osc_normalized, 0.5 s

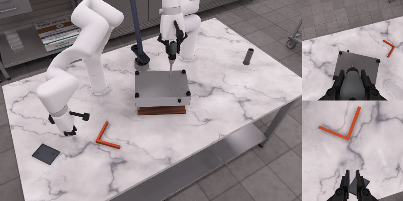R 400 -570 157, 2 9 -100, 91 -42 -2, 13. L 400 -40 418, 33 -9 -94, -25 -97 1, 36. Camera 1110 -552 1049, -58 33 -75, 49 87 0

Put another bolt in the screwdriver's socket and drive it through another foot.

[-0.149, -0.541, -0.316, -0.337, 0.211, -0.335, 0.70, 0.000, -0.002, -0.001, 0.000, 0.000, 0.000, 1.00]
